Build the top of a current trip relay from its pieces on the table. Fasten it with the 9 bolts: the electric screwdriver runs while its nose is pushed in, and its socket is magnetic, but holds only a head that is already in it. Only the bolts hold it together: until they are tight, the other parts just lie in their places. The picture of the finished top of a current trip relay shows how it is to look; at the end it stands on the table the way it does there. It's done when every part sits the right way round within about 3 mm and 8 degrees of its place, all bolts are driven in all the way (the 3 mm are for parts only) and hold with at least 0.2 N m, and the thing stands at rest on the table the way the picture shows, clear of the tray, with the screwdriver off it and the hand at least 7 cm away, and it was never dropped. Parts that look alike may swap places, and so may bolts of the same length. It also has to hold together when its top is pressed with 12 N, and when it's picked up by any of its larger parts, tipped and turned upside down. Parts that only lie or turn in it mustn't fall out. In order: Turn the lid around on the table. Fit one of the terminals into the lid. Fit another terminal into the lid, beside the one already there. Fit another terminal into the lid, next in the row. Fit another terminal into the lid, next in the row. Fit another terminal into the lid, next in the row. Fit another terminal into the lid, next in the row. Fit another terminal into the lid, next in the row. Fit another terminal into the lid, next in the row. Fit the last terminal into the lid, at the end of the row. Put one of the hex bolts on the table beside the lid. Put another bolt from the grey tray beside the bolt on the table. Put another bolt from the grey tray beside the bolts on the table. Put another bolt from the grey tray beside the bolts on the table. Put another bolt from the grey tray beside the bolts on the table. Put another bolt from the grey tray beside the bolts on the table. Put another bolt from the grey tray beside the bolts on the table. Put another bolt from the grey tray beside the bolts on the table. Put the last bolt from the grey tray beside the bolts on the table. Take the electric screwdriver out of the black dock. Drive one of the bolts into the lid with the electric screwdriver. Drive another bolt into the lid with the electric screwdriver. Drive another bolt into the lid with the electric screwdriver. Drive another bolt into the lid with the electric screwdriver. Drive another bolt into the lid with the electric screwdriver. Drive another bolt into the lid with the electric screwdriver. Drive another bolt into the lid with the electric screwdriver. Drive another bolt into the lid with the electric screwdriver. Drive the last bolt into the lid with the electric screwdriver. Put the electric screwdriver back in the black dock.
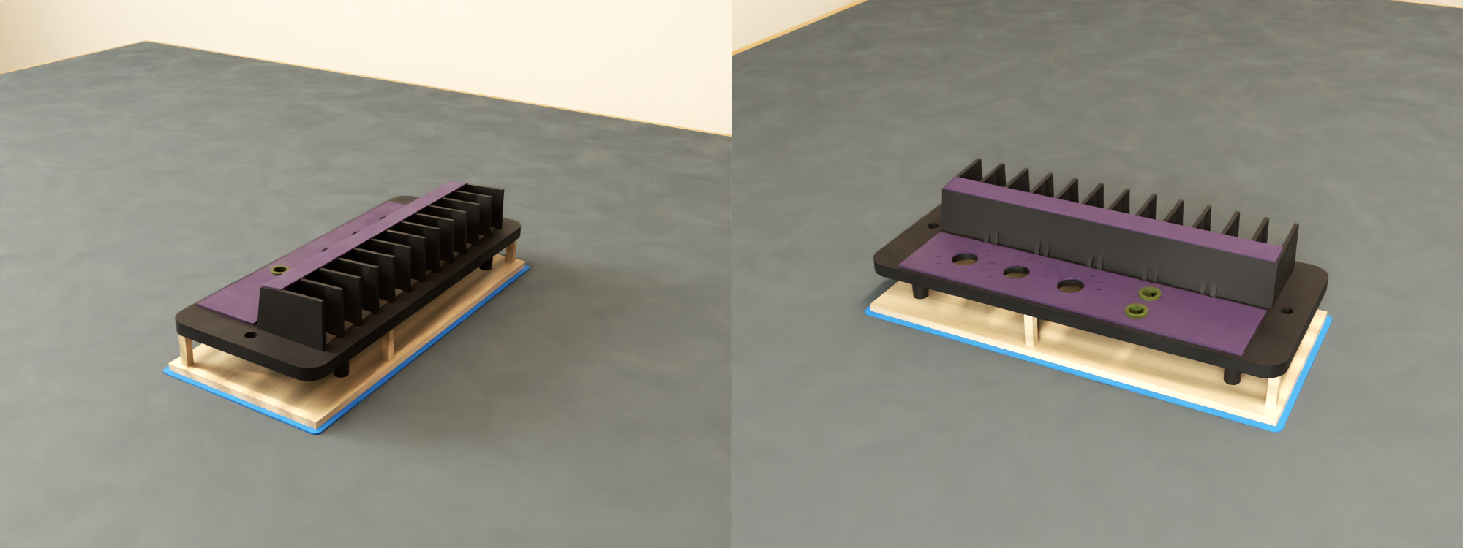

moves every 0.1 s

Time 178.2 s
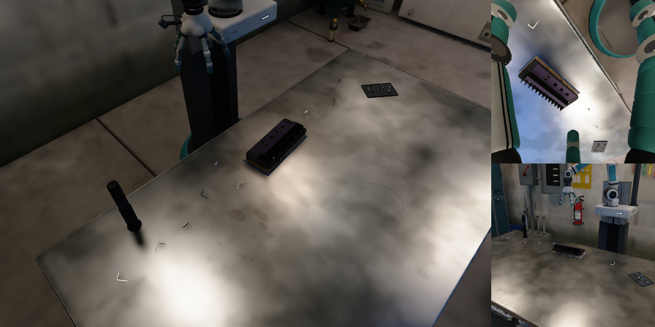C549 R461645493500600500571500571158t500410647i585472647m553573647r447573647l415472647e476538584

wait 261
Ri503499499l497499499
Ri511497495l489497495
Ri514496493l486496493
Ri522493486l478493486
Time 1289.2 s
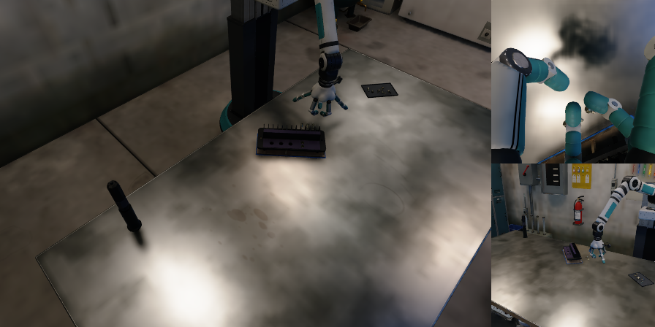C549 R579733525499600502479502402024t500480633i610464632m512516633r488517633l387463629e561595591

R544502528500508500500
R545503529500508500500t500498500m501502500r499501500
R546502528499508500500
R545500526499508500500
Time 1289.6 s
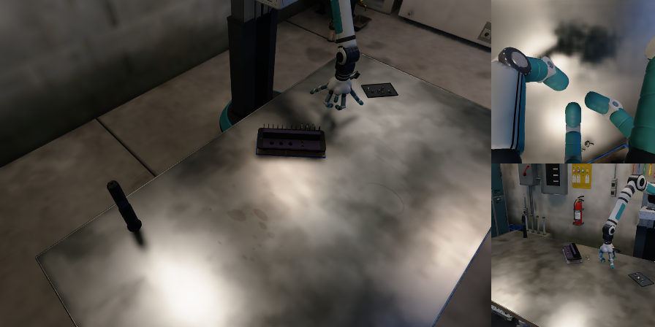C549 R600734539499600502465501406027t500478633i611464631m512517633r488517633l387463629e572593596

R545500526500508499500
R544500528500508499500
R543501528500507500500
R544501527500507500500t500498500m501502500r499502500
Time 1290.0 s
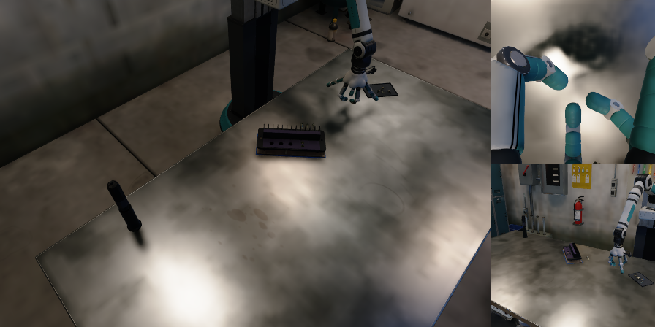C549 R619734550499600501455501411028t500478633i611464631m513518633r487518633l387463629e583592603

R545500526500508500500t500497500m502502500r498503500
R545499526500508499500
R544500527500508499500
R542501529499508500500
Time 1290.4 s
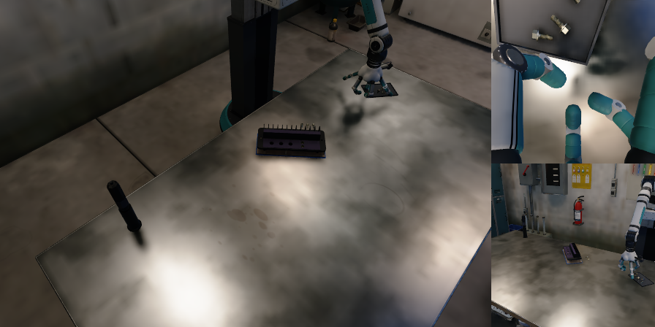C549 R636735560499600501446500416033t500475633i611464631m514520633r486520633l387463629e593594610

R542502528499508500500
R541501526500507499500
R538502523500507499500
R533501519500506500500
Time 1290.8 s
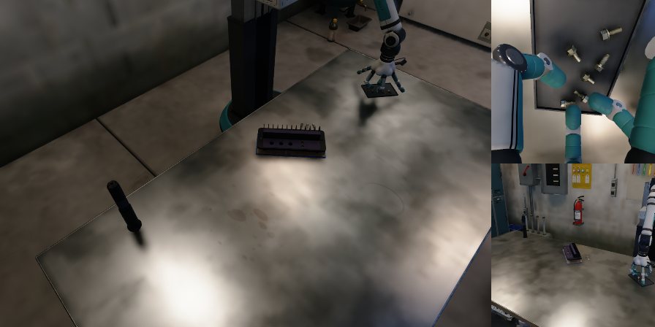C549 R654736572499600500437500423034t500475633i611464631m515520633r485521633l387463629e602598617

R523500513500504500500
R513499508500503499500
hold
R500499501
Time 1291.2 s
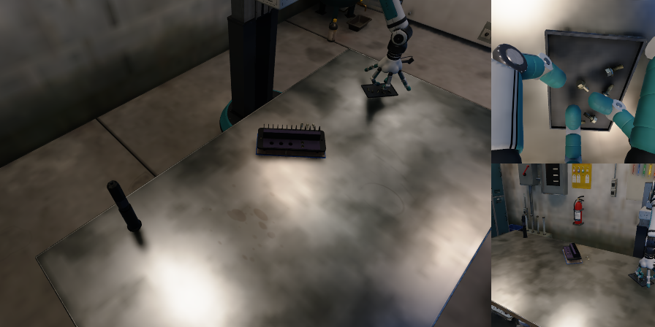C549 R663736577499600500432499427034t500475633i611464631m515520633r485521633l387463629e605601620

hold
hold
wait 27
R499499500500499500500t500504500i502499498m498497500r502497500
R499500499t500502499m499498499r501498499
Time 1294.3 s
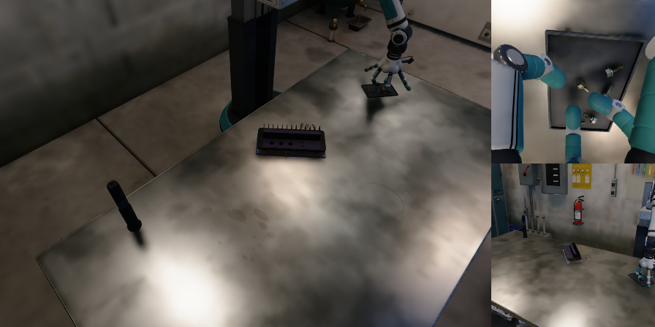C549 R663736577499600500432499426033t500475633i611464631m515520633r486520633l387463629e605601620

R500502497500498500500t500504498i499500501m497497498r502497498l505502504
R500504495500497500500t500504498i495501504m497497498r502497498l506502505
R500506496i493502506r502497498l506502505
R499508497500499500500i493502506l506502505
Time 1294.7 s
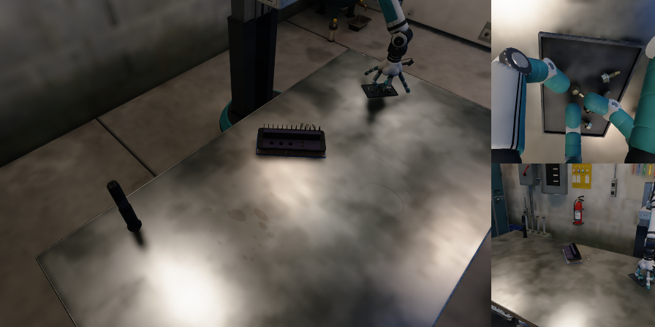C549 R663739576499600500435499424023t500481631i606465635m511516631r488516631l393465634e605603619

R500507499t500502499i494502505m499498499r501498499l506502505
R499505500l506502504
R499502500r501499500l506502504
Rt500501500r501499500l506502504
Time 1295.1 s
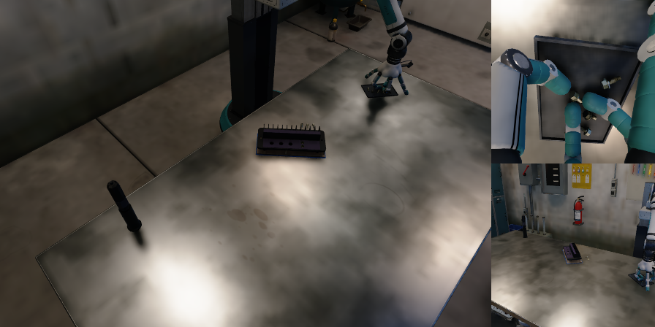C549 R663741575499600500435499424020t500482630i603466638m511514631r489515630l398467638e606606619

Rl507502504
Rt500500501m500500501r500500501
Rt500501500m499499500r501499500
Rl506502504
hold
Rt500501500m499499500r501499500
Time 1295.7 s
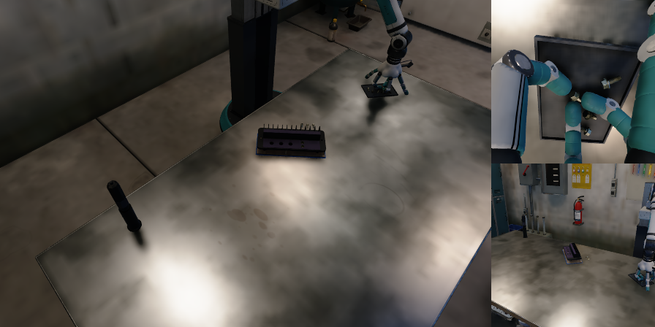C549 R663741575499600500435500424017t500483630i603466638m510513631r490514631l400467639e606606619

Rl507502504
Rt500501500m499499500
Rt500501500m499499500r501499500
Rt500501500
Rt500501500i497501502
